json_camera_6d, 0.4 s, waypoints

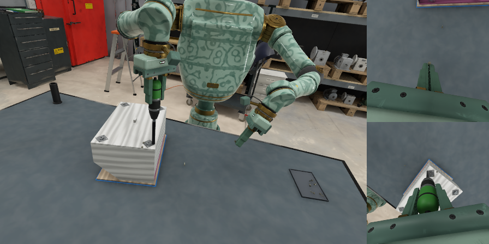R -82 -71 587, -10 85 51, -67 32 -67, 34. L 199 73 724, -54 78 33, 16 -29 94, 2. Base. Camera 574, 10 -86 -51
{"right": {"position": [-0.082, -0.071, 0.587], "rotation": [0.739, 0.408, -0.536, -0.666, 0.323, -0.672], "gripper": 0.034}, "left": {"position": [0.199, 0.073, 0.724], "rotation": [-0.829, -0.559, -0.030, 0.161, -0.289, 0.944], "gripper": 0.002}, "base": [0.000, 0.000, 0.000]}

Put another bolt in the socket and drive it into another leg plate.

{"right": {"position": [-0.083, -0.067, 0.589], "rotation": [0.738, 0.407, -0.537, -0.667, 0.322, -0.672], "gripper": 0.025}, "left": {"position": [0.106, 0.045, 0.734], "rotation": [-0.679, -0.688, -0.256, 0.068, -0.406, 0.911], "gripper": 0.000}, "base": [0.000, 0.000, 0.000]}
